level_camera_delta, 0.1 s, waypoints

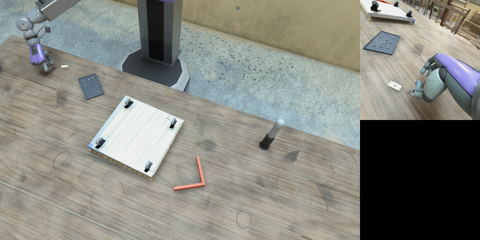R -605 1072 971, 31 95 4, 12 0 -99, 7, tips 18 29 104, 18 66 105, 7 36 86, -9 32 78, -18 33 70. Base. Camera 1107, 5 85 53, 100 -5 0

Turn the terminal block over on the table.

R500500500499499501499t500500501i500500500m500500500r500500500l500500499 B476479500
